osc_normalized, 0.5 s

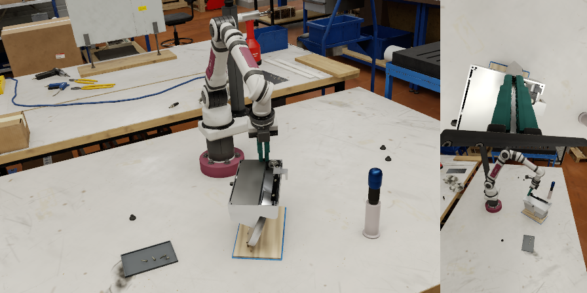R 347 12 199, -28 11 -95, 37 93 0, 6. Camera 1382 -471 818, -85 29 -45, 37 92 -10

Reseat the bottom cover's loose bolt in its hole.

[0.184, -0.370, 0.196, 0.124, -0.298, -0.057, 1.00]
